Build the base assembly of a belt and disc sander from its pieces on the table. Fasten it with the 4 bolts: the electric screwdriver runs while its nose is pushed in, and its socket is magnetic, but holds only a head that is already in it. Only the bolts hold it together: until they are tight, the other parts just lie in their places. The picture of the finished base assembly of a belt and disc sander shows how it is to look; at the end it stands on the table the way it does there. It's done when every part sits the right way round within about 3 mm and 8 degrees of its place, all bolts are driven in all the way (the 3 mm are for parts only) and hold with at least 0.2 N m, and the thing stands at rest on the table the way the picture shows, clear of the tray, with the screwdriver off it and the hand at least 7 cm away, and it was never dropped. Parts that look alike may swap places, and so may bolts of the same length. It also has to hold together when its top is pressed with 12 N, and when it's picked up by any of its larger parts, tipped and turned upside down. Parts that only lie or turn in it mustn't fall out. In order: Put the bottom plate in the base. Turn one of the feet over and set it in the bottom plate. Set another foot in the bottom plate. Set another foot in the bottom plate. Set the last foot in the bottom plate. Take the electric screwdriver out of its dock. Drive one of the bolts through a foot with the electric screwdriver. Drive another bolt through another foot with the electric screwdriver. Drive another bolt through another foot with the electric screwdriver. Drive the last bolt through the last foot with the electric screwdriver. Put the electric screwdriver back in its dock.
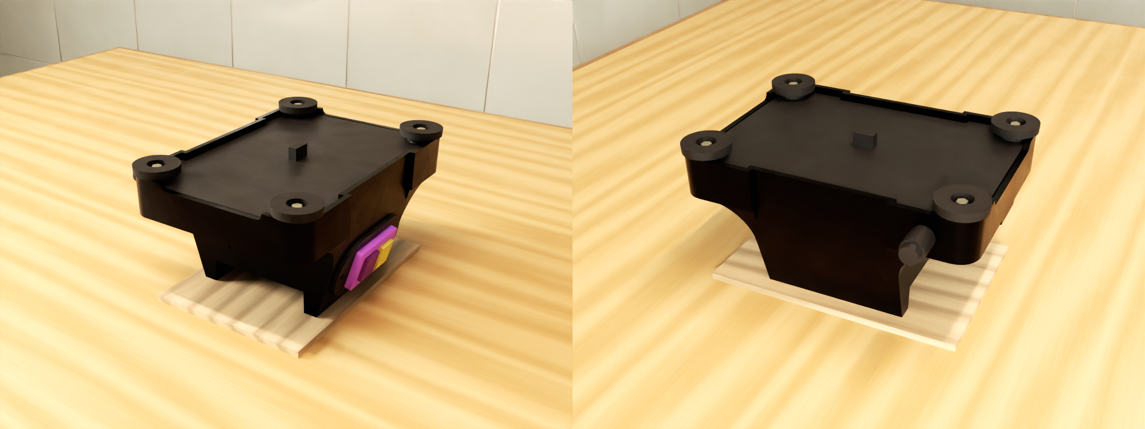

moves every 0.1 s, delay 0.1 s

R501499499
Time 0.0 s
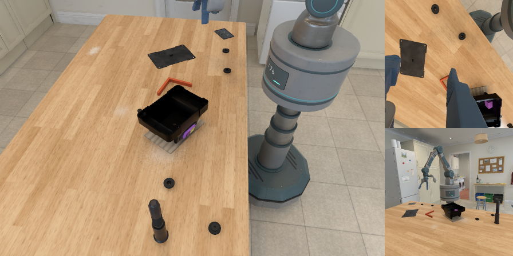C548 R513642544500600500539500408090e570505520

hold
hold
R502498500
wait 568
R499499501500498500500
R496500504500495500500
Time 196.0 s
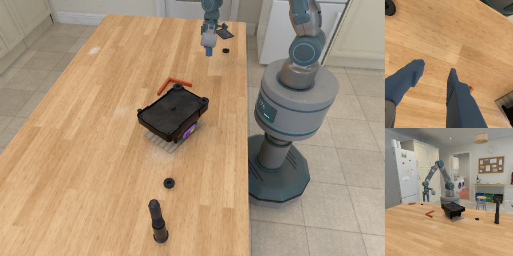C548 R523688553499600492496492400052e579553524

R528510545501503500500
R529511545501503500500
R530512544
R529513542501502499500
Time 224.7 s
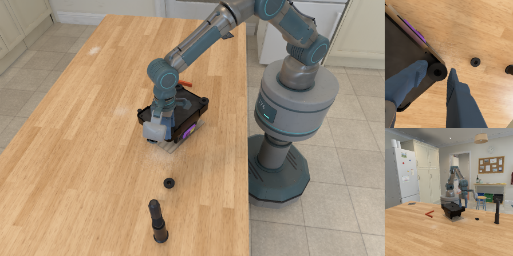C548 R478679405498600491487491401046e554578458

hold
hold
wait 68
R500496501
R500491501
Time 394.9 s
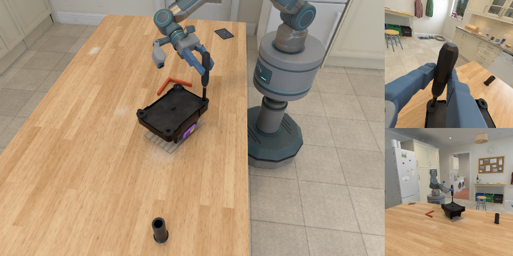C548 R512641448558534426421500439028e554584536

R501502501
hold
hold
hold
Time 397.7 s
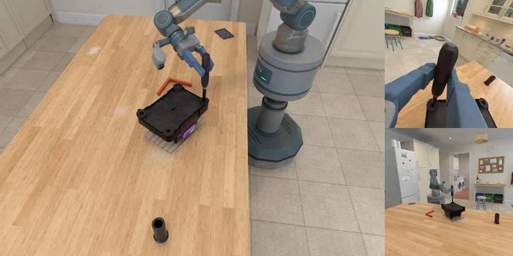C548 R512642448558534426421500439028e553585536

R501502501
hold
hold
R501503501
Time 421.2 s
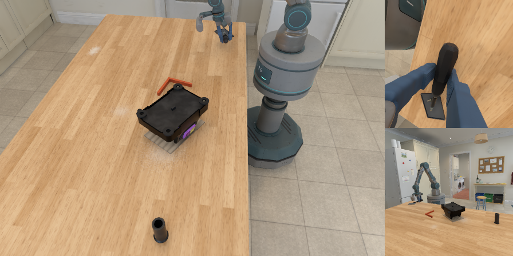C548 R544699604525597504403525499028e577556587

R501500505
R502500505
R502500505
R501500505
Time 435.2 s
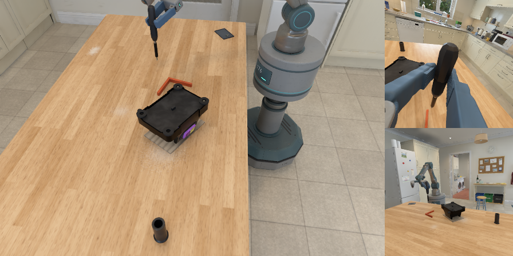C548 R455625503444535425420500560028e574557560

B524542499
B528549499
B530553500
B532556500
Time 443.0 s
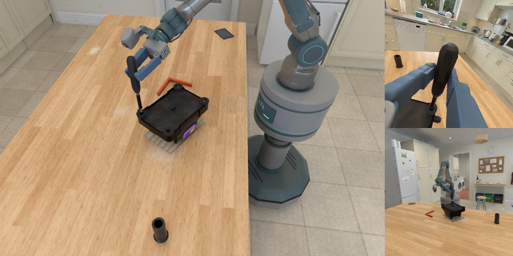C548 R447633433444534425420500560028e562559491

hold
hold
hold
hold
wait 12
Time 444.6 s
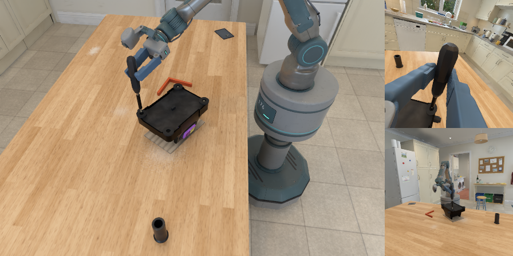C548 R447633433444534425420500560028e562559491

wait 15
R502499500
R502500500
R501502500
R501503500
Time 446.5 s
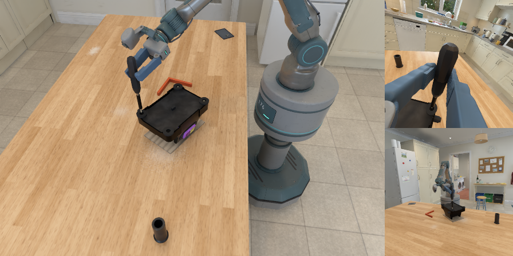C548 R447633433444534425420500560028e562559491

R501504500
R502503500
R502502500
R502501500
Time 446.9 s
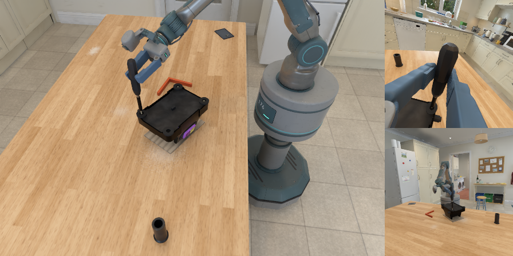C548 R447636433444534425420500560028e561560491

R501501500
R501501500
R501500500
R502500500
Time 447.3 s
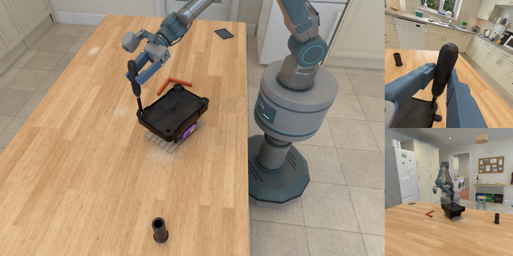C548 R447637433444534425420500560028e560560491

R502501499
R501501499
R501500500
R501500500
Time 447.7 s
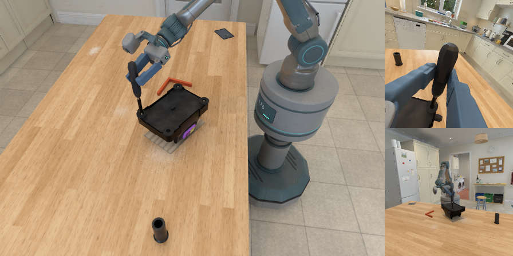C548 R447638433444534425420500560028e560561491

R502501500
R502502500
R502501500
R501500500
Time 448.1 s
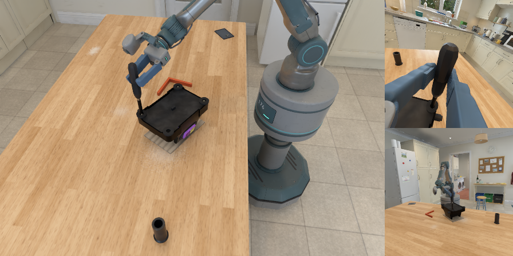C548 R447640433444534425420500560028e559561491

R501500500
hold
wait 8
R502500499
hold
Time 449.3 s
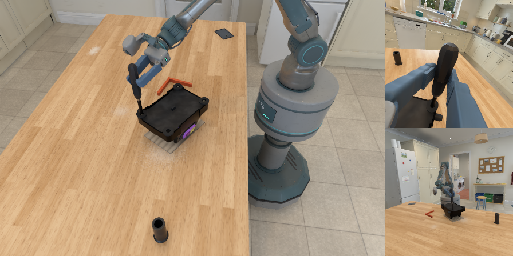C548 R447640433444534425420501560028e559561491

R501501500
R501502500500500500500
R501503500
hold
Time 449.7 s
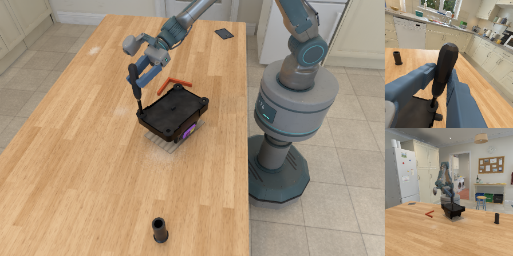C548 R447640433444534424420500560028e559562491

hold
hold
R501502499
hold
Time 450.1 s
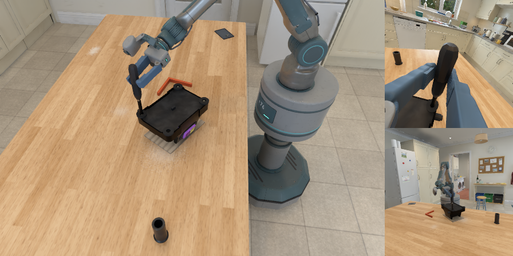C548 R447641433444534425420500560028e558562491

hold
hold
R501502500
hold
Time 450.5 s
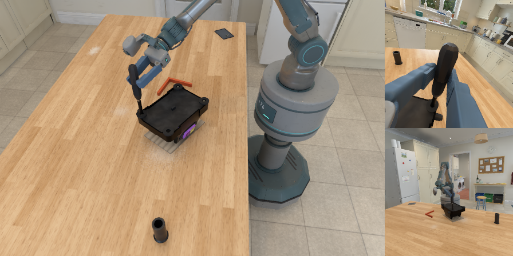C548 R447641433444534425420500560028e558562491

hold
R501502499
hold
hold
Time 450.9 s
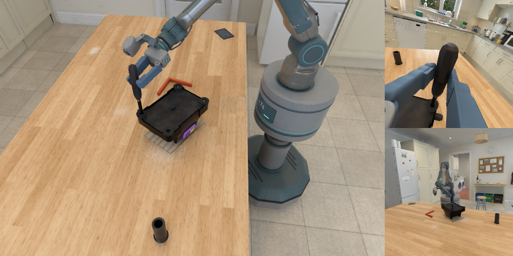C548 R447641433444534425420500560028e558562491

R501502500
hold
hold
R501502499
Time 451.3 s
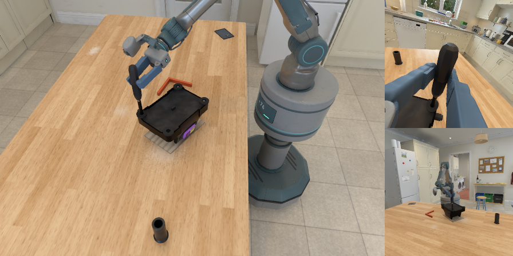C548 R447641433444534424420500560028e558562491

hold
R501502500
R501502500
hold
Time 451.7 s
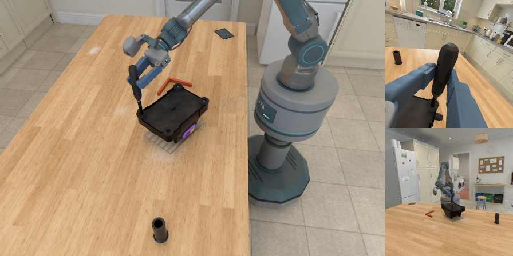C548 R447641433444534424420500560028e558562491

hold
R501503499
hold
hold
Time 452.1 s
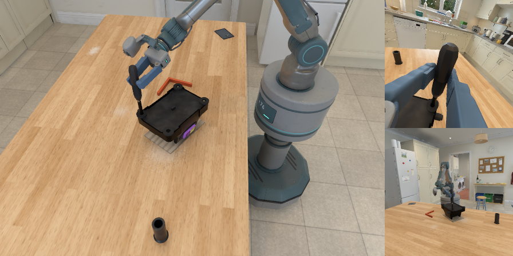C548 R447642433444534425420500560028e558562491

R501502500
hold
hold
hold
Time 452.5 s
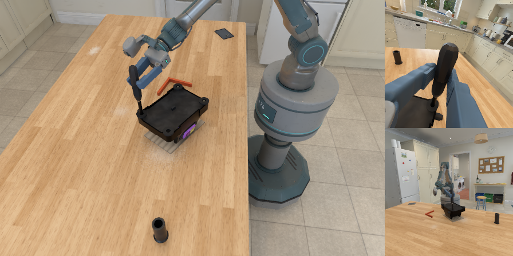C548 R447642433444534424420500560028e558562491

hold
R501503499
hold
hold
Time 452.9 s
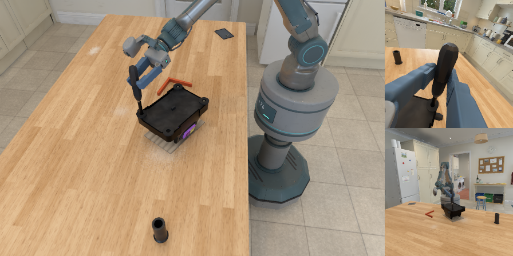C548 R447642433444534425420500560028e558562491

R501502500
hold
hold
hold
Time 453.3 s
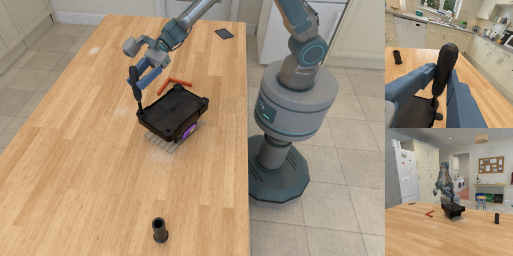C548 R447642433444534424420500560028e558562491

R501503500
R501503500
hold
hold
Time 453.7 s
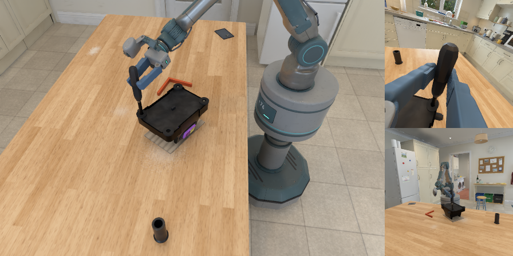C548 R447642433444534424420500560028e558562491

R501503500
hold
hold
hold
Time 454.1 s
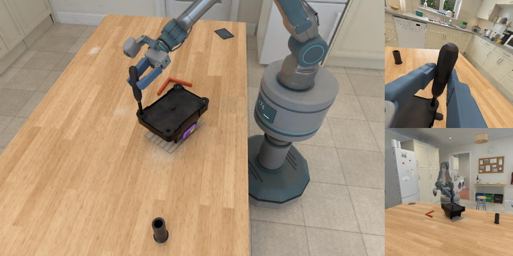C548 R447642433444534424420501560028e558562491

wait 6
R501501499
R501499499
R501497500
R501494500
R501490500
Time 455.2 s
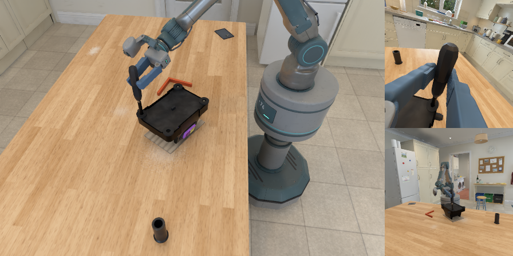C548 R447642433444534425420500560028e558562491

R502484500
R502478500
R502479500
R501482500
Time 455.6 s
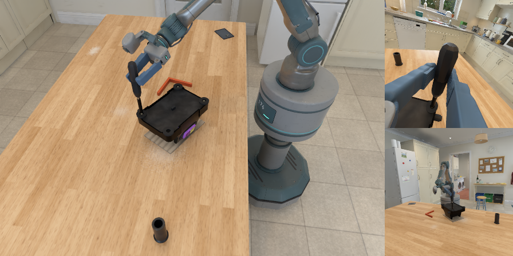C548 R447636433444534425420500560028e562559491

R501485500
R501491500
hold
hold
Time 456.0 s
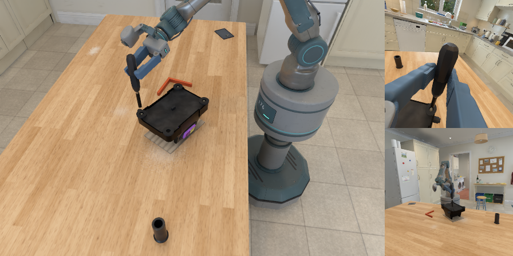C548 R447631433444534425420500560028e563558492

hold
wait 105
R502497500
R502494501
R503490503501500500500
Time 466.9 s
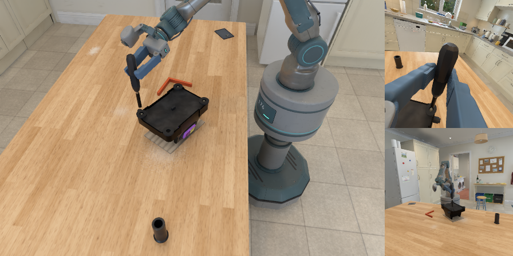C548 R447631433444534425420500560028e564558492

R506490515503500499500
R510494529506500498500
R514501541508500497500
R516508546509500497500
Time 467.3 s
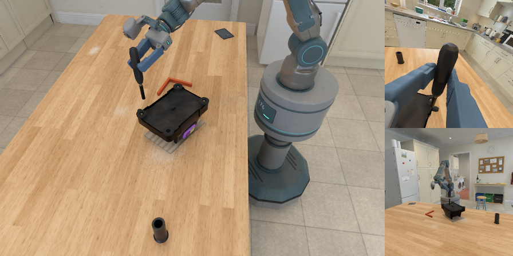C548 R450629444445541428420497560028e569555496

R518513548510500496500
R518516549510500496500
R518517548510501495500
R518517548509501495500
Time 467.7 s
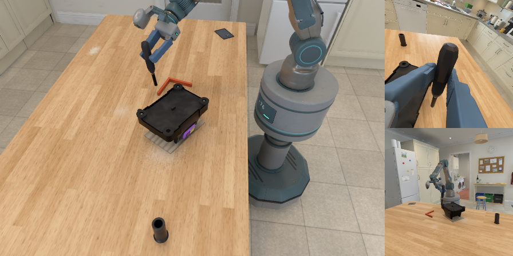C548 R457636465447554435420493560028e573552502

R519517548509501495500
R519517548509500495500
R520517547510500494500
R520517547510501494500
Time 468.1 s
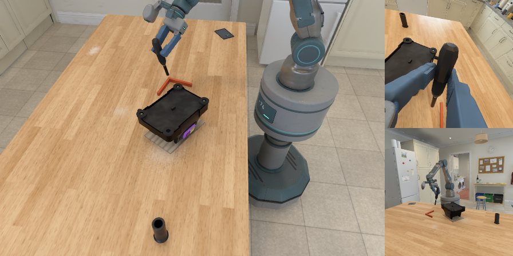C548 R465644486451566443420491559028e576551507

R520517547509501494500
R521517547509501494500
R521517547509501494500
R522517547509501494500
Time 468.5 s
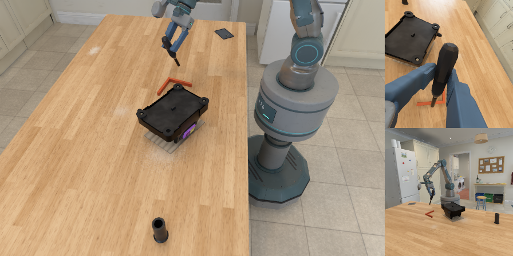C548 R473652507456577453420490559028e578551512

R522517547509501493500
R522517547509501493500
R522516547509501493500
R523516546508501493500
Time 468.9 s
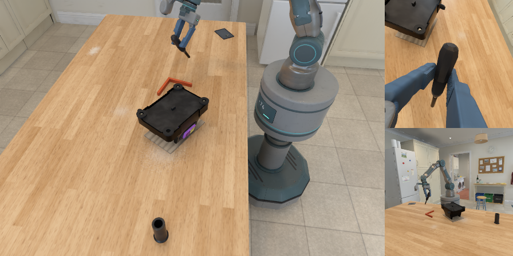C548 R482660528463586464420490559028e578552517

R523516546508501493500
R524517546508501493500
R524516546509501493500
R524516546509501493500
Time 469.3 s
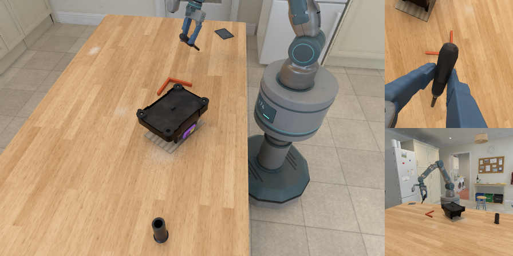C548 R491667548472592475420491559028e577554524

R524515546508502493500
R525515546508502493500
R526516546508501492500
R526516545507501492500
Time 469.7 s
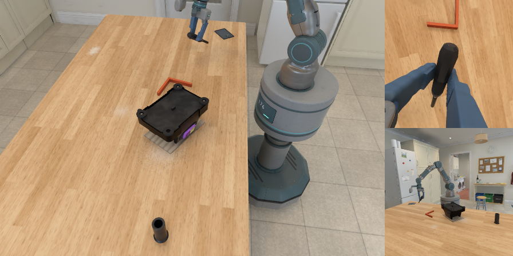C548 R501675568481597486420493560028e576557531

R526517545507501492500
R526517545508501492500
R525518543508501492500
R525518541507501493500
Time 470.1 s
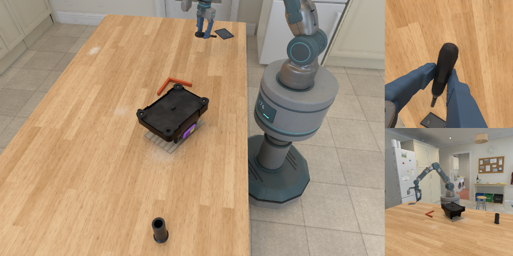C548 R512683588492600496420496560028e574562539

R523518537506501494500
R520519532505501494500
R515519524504500495500
R512518517503500496500
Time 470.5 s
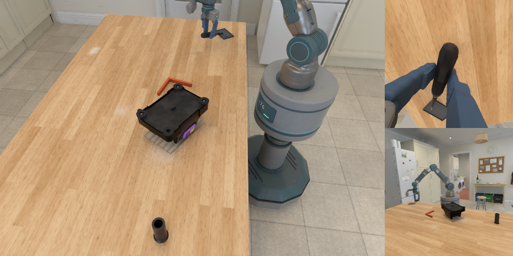C548 R520692602500600502421498561028e572567547

R508515509
R503512503
R502507500
R501501500501500500500
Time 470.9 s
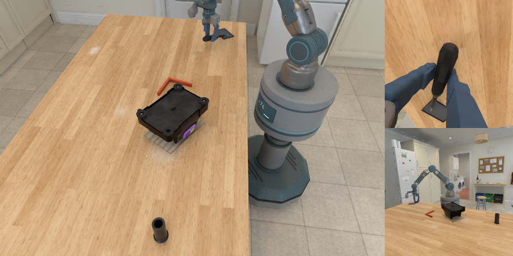C548 R521698605501600504421499561028e570570550

hold
hold
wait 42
R503498501
R504499503
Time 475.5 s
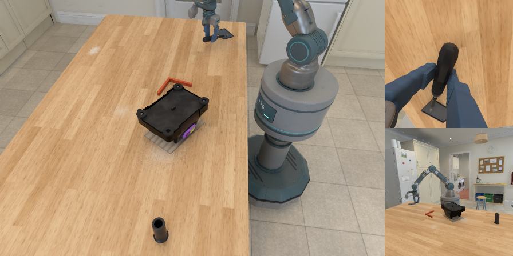C548 R521698605501600504421498561028e570570550

R505499504
R505499504
R505499503
R504500503
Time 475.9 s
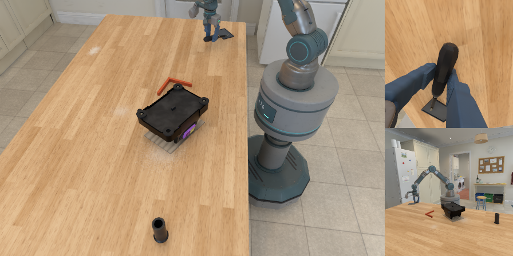C548 R523698607501600504421498561028e571571551

R504500503
R504500504
R504499504
R505499504
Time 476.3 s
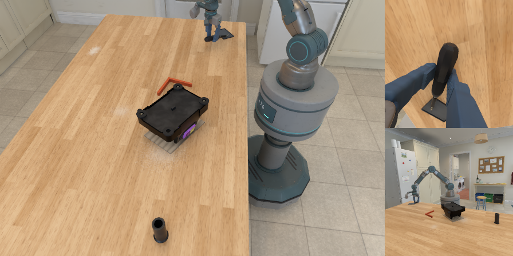C548 R524699608501600504421498561028e571571552

R505499504
R504500503
R503499503
R503499503
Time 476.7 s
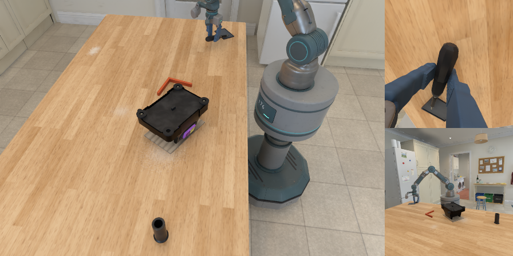C548 R526700610501600504421498561028e571572553

R504499502
R503500501
R503499501
R503499502
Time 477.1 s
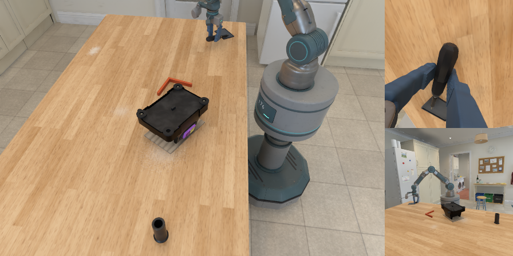C548 R526701611501600504421498561028e572572554

hold
R502498500
R502497500500500500500
R502495500
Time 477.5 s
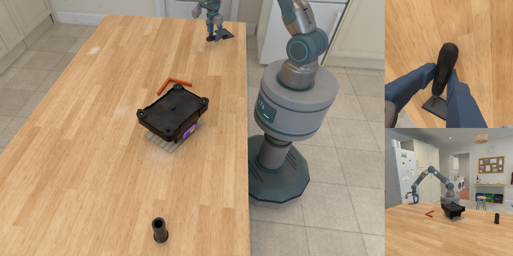C548 R527701612502600505421498561028e572572554

R500494498
R499494497
R498494496
R498494496
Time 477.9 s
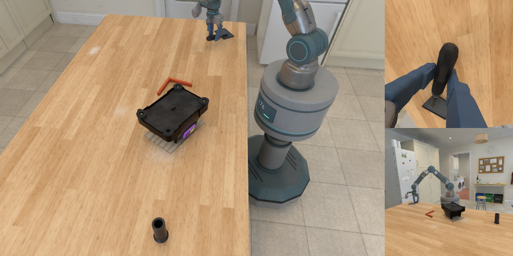C548 R526699611501600504421498561028e572572553

R498494495
R498495495
R498496495
R498496496
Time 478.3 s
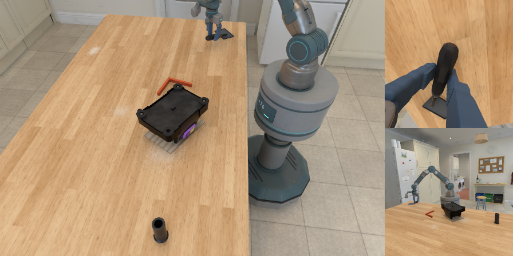C548 R525698609501600505421498561028e571571552

R498495496
R498495496
R498496495
R498496495
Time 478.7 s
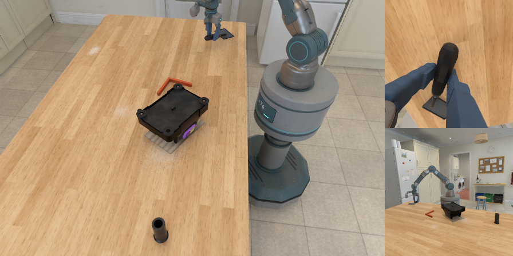C548 R524697608501600504421498561028e571570551

R497496495
R497496495
R498496496
R500496497
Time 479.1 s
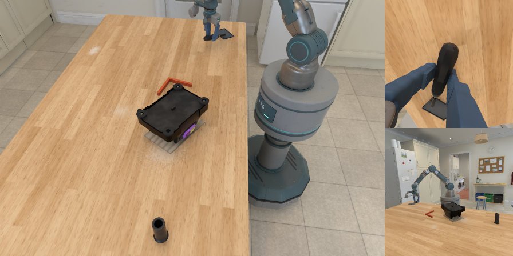C548 R522697606502600505421498561028e571570550

hold
hold
hold
hold
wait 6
